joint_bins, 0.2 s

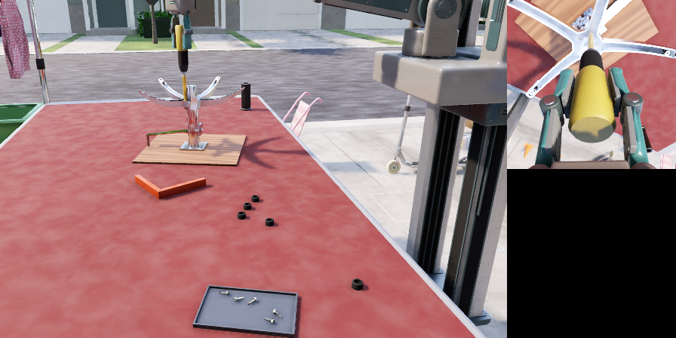R joints 15 100 122 122 0 -100 128, 719 -184 322, 1 0 -100, 60 -80 1, 34. Torso joints 694. Base. Camera 783 1169 456, -19 -91 -36, -98 20 0

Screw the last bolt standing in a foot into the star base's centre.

128 128 128 128 128 128 128 54 128 128 128 128
